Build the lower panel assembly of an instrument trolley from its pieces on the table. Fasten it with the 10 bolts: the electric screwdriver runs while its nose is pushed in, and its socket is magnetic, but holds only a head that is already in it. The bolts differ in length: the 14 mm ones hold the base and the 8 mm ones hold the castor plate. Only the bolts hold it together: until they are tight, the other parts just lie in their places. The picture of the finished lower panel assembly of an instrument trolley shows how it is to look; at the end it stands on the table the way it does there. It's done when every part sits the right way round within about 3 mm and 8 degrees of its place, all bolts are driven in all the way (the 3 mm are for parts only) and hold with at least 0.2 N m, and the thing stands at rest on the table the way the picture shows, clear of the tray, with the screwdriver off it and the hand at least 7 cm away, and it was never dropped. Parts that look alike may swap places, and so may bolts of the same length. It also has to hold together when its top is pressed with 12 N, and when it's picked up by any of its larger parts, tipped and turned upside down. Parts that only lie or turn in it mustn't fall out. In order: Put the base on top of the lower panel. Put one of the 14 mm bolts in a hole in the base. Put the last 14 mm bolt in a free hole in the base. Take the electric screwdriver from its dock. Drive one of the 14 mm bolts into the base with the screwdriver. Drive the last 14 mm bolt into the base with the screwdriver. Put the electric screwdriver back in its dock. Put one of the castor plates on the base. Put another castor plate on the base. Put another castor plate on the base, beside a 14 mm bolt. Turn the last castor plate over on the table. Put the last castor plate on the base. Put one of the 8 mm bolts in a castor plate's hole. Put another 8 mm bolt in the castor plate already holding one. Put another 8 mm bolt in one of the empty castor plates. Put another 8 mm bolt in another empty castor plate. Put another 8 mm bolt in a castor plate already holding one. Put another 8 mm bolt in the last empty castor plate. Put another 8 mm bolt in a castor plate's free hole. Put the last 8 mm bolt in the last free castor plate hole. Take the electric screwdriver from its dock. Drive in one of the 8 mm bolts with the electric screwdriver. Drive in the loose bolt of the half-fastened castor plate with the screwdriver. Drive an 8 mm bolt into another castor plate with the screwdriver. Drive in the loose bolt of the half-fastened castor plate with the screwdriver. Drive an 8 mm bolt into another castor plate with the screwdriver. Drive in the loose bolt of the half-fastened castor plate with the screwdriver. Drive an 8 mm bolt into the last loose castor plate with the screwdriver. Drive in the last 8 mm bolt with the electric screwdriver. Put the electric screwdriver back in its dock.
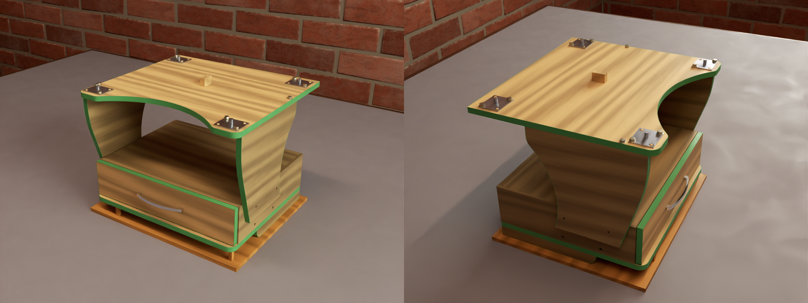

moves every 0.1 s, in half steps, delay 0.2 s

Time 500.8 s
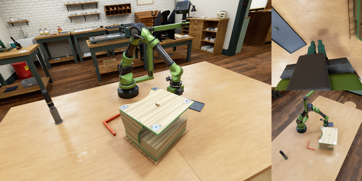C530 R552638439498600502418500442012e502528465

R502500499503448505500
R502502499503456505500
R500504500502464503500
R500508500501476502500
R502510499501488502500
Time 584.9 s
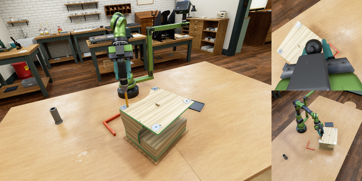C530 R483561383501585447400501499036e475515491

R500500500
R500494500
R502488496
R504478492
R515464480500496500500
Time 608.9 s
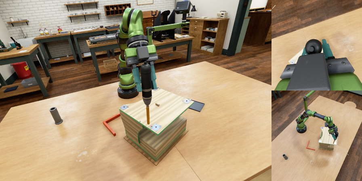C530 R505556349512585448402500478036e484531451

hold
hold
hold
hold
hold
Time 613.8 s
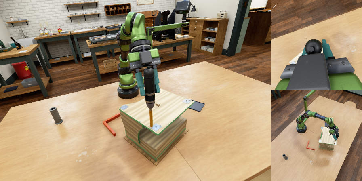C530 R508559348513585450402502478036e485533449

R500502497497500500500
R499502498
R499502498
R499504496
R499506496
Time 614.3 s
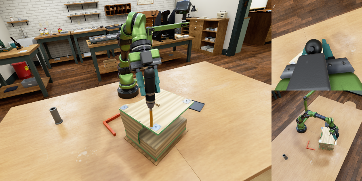C530 R508559348513585449402501478036e485532450

R500508497
R500508497
R499508496
R499508496
R500510497
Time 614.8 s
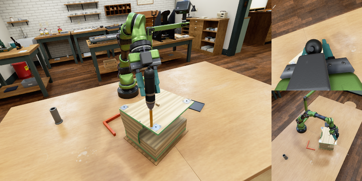C530 R508560348513585449402501478036e485532450

hold
hold
hold
hold
hold
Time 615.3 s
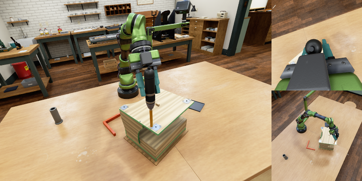C530 R508560348513585449402501478036e485532451

hold
hold
hold
hold
R499510496
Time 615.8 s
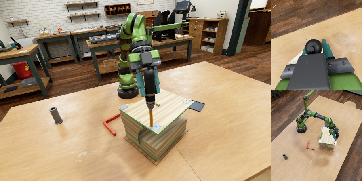C530 R508560348513585449402501478036e485532451

R499512496
hold
hold
hold
hold
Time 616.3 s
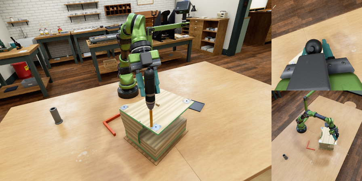C530 R508560348513585449402502478036e485532451

hold
hold
R500512497
hold
hold
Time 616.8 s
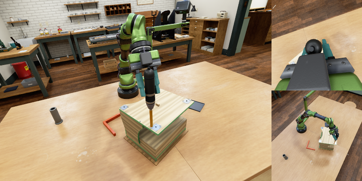C530 R508560348513585449402502478036e485532451

hold
hold
hold
hold
hold
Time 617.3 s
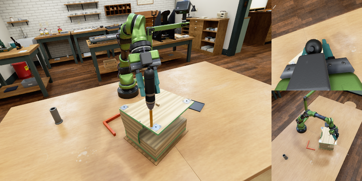C530 R508560348513585449402501478036e485531451

hold
hold
R501510494
hold
hold
R499512496
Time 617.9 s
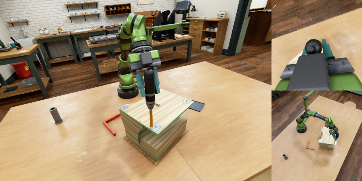C530 R508560348513585449402501478036e485532450

hold
hold
hold
hold
hold
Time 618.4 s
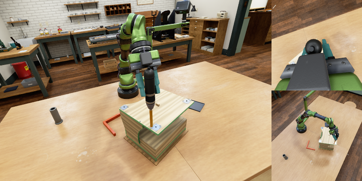C530 R508560348513585449402502478036e485532451

hold
hold
hold
hold
hold
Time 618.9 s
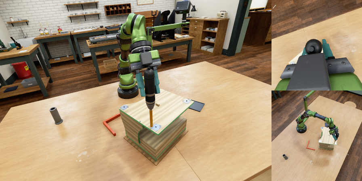C530 R508560348513585449402502478036e485532451

hold
Re510500503
hold
hold
hold
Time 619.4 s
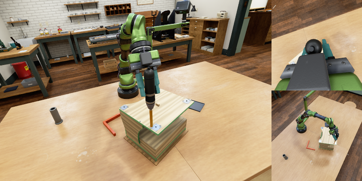C530 R508560348513585449402502478036e486532451

hold
hold
hold
hold
hold
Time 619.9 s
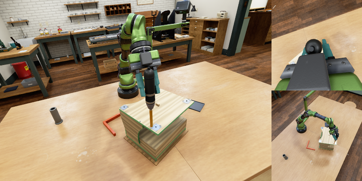C530 R508560348513585449402502478036e486532451

hold
hold
hold
hold
hold
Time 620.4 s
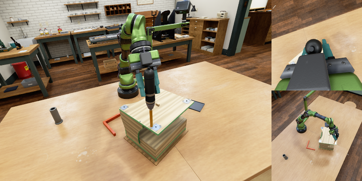C530 R508560348513585449402502478036e486532451

hold
hold
R500510497
R499506496
R499500496
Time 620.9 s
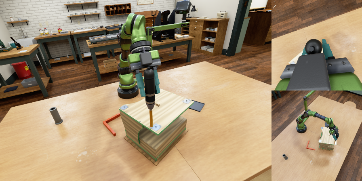C530 R508560348513585449402502478036e486532451

R499492496
R494486499
R490480503
R487476507
R486484508498500501500
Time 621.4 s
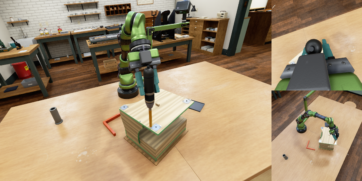C530 R507558348513585449402501478036e486532450

hold
hold
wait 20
R502500499
R504502499
R509502499
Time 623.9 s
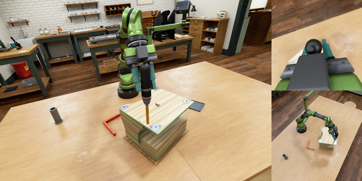C530 R505556349512585448402501478036e485531451

R510502497
R509504496
R508506497
R504508499
R502508499
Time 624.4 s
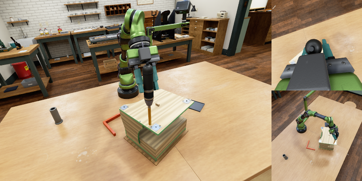C530 R507557348512585448402500478036e486532450

R500506500
R500504500
R502500499
R503500498
R503500498
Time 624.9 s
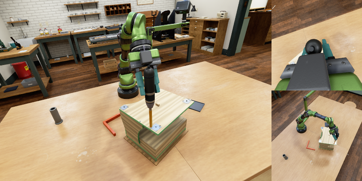C530 R508559348512585448402500478036e486532451

hold
R502498499499500498500
R503496500
R502496503
hold
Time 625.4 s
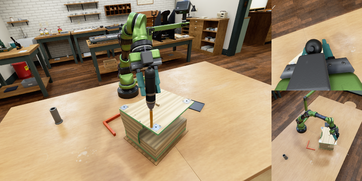C530 R508560347512585449402501478036e487532450

R498498501
R497498502
R496498501
R496498498
R498498497
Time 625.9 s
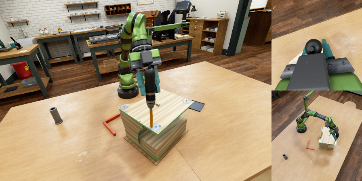C530 R508559348513585448402501478036e486531451

R499498496
hold
R500498497
R503498498
hold
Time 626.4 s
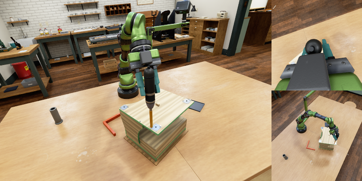C530 R508559347513585449402501478036e486533450

R501498502
hold
hold
R500500500
hold
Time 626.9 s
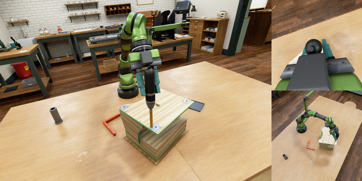C530 R508559347512585449402501478036e486532450

R500502500
R500504500
R500506500
R500508497
R500508497
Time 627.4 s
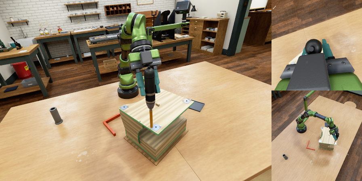C530 R508560347513585448402501478036e486532451

R502510499
R500510500
hold
hold
R500508497
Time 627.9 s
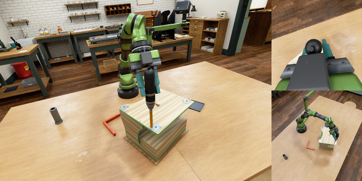C530 R508560348513584448402501478036e486531451

hold
hold
hold
hold
hold
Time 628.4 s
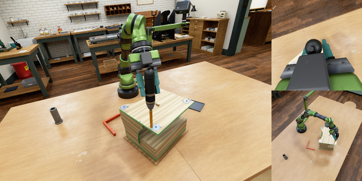C530 R508560348513585448402501478036e486531451

R500508497
R500510497
hold
R500510497
hold
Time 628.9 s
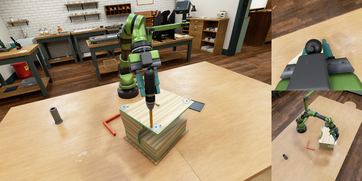C530 R508560348513585448402501478036e486531451

R500512497
hold
hold
hold
R500512497
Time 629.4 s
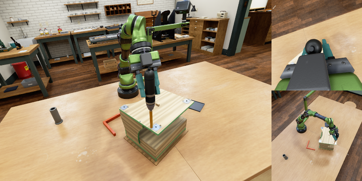C530 R508561348513585448402501478036e486531451

hold
hold
R500512497
hold
R500512497
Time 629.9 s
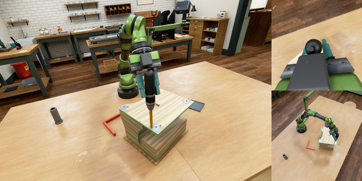C530 R508561348513585448402501478036e486531452

hold
R500512497
hold
R500514497
hold
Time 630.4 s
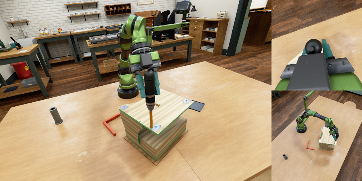C530 R508561348513585448402501478036e486531452

hold
hold
hold
hold
hold
